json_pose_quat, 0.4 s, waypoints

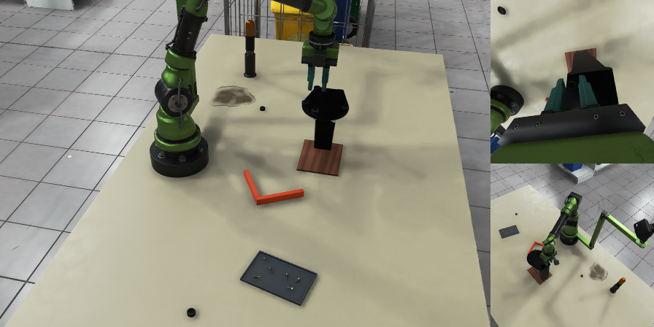R 371 156 210, 0 -1 -100, 100 3 0, 27. Camera 465 -1109 898, -19 77 -61, 97 23 -1
{"arm": {"position": [0.371, 0.156, 0.210], "rotation": [0.003, 0.698, 0.716, -0.004], "gripper": 0.027}}

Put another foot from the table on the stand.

{"arm": {"position": [0.371, 0.155, 0.217]}}
